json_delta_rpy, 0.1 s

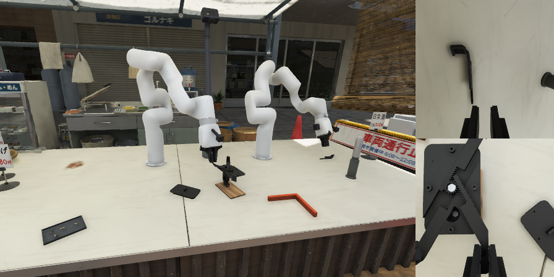R 341 -57 133, 32 9 -94, 29 -96 0, 8. L 130 709 103, 46 -2 -89, 89 -3 46, 13. Camera 1206 -245 491, -94 18 -29, 18 98 2

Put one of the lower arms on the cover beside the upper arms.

{"right": {"position": {"x": -0.6, "y": 0.6, "z": -0.5}, "rotation": {"roll": -0.3, "pitch": -0.1, "yaw": -0.2}, "grip": 0.00}}
